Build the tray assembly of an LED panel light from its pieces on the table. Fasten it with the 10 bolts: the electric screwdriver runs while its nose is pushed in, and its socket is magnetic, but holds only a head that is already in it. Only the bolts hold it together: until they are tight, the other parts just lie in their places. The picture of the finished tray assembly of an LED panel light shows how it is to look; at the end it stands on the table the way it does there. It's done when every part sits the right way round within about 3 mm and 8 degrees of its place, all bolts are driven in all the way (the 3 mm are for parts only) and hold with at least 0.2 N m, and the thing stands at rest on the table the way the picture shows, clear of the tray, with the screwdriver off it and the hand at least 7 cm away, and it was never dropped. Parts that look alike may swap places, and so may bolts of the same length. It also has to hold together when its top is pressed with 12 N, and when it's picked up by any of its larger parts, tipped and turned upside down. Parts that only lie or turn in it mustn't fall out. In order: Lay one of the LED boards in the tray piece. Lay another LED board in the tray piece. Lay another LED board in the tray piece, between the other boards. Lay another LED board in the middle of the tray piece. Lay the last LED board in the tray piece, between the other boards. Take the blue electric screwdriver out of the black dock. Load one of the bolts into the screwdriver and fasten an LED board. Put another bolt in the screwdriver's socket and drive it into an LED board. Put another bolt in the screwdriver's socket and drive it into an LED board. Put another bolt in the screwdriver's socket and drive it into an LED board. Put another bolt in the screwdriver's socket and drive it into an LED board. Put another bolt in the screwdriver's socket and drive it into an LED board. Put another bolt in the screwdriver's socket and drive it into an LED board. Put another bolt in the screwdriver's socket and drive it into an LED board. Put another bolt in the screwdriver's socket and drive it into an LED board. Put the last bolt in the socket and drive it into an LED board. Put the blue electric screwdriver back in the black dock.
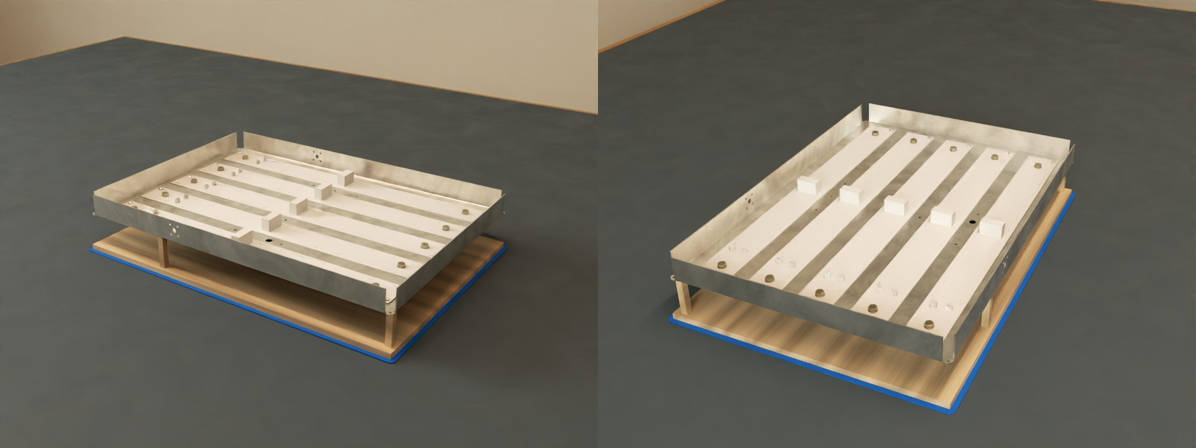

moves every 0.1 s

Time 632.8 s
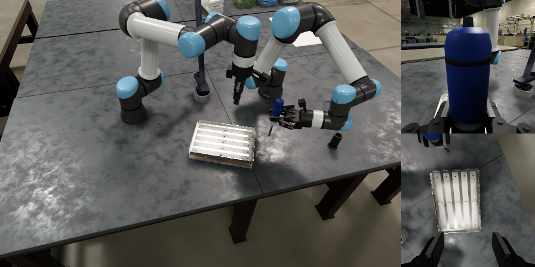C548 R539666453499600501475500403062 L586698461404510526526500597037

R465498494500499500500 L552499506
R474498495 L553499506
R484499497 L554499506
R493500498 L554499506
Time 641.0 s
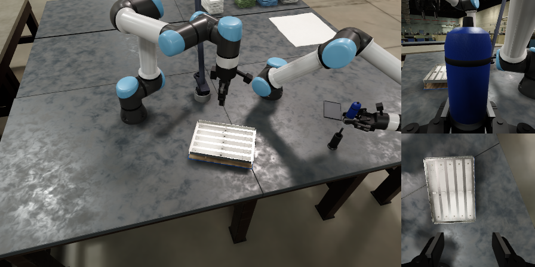C548 R527666451499600501476501403062 L672711470404510527527500596037

hold
L500500500
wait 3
L500500500
L500506500
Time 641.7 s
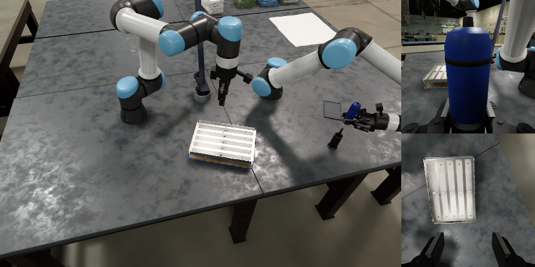C548 R527666451499600501476501403062 L672712470404511527527500596037

L500512500
L500516500
L500517500
L500518501
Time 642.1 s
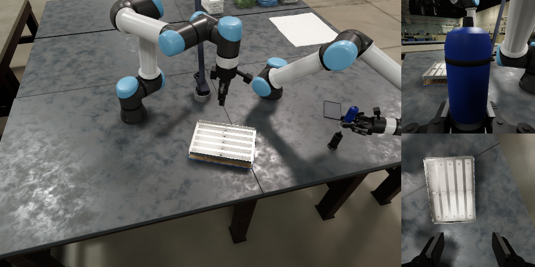C548 R527666451499600501476501403062 L672719470404510527527500596037

L500516501
L500513500
L500511499
L500509500
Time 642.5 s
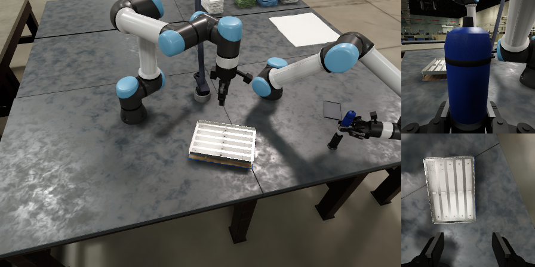C548 R527666451499600501476501403062 L672725470404510527527500596037

L500507500
L500505500
L500503500
L500501500
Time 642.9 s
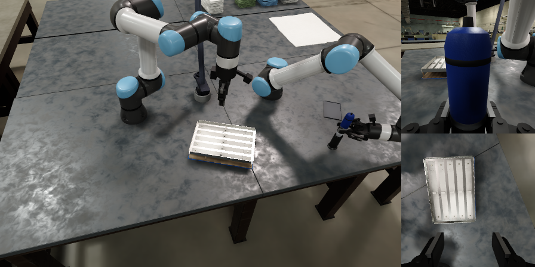C548 R527666451499600501476501403062 L672728470404510527527500596037

hold
hold
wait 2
L500500500500500500525
hold
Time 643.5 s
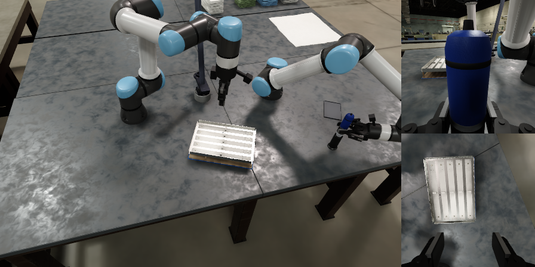C548 R527666451499600501476501403062 L672728470404510527527500596054

hold
hold
L503500499
L509499498
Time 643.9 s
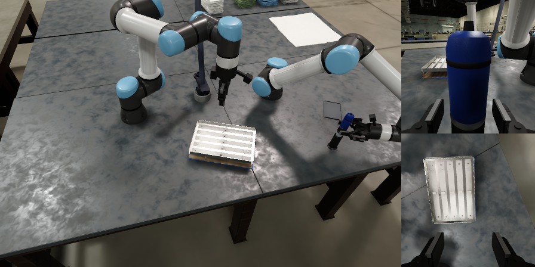C548 R527666451499600501476501403062 L673728469404511527527500596063

L517499496
L525498492
L531498491
L533497491
